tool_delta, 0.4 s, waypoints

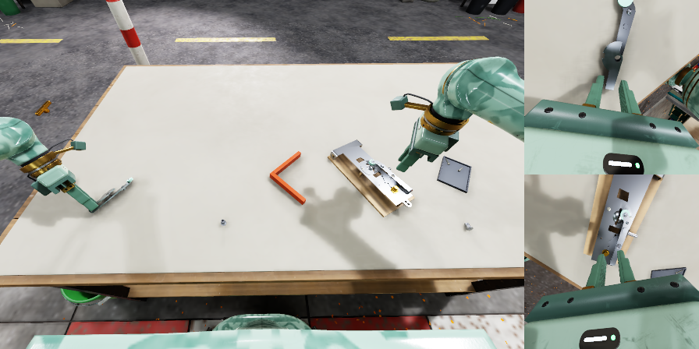R 352 404 325, 0 100 0, 49 0 87, 21. L -462 503 261, 41 85 -32, 68 -52 -52, 28. Base. Camera 526, 0 81 58, 100 0 0

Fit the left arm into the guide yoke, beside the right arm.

R500500500 L500500504499500501472 B500500500
